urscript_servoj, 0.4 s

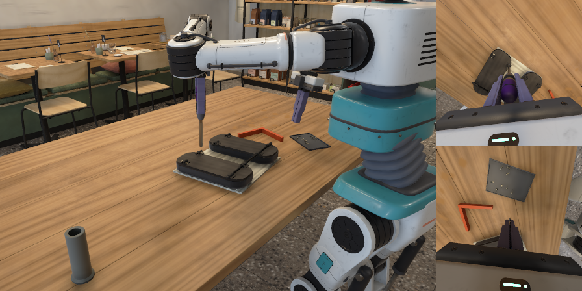R joints 61 33 -70 109 71 -89 -14, 414 -63 118, 2 22 -97, -99 10 0, 2. L joints 82 53 -75 95 85 -99 -73, 490 304 205, 0 1 -100, 92 -40 0, 32. Torso joints 381. Base. Camera -483 880 565, 76 -51 -40, -55 -83 0
servoj([1.0650, 0.5710, -1.2146, 1.9086, 1.2469, -1.5450, -0.2396]) # right
rq_move(252) # right
servoj([1.4276, 0.9314, -1.3150, 1.6494, 1.4857, -1.7200, -1.2810]) # left
rq_move(191) # left
set_torso([0.381])
set_base([0.000, 0.000, 0.0000])

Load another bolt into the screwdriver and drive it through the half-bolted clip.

servoj([1.2136, 0.2994, -1.3186, 1.6343, 1.2904, -1.6559, -0.7082]) # right
rq_move(254) # right
servoj([1.4287, 0.9322, -1.3137, 1.6501, 1.4877, -1.7214, -1.2809]) # left
rq_move(255) # left
set_base([0.000, 0.000, 0.0003])
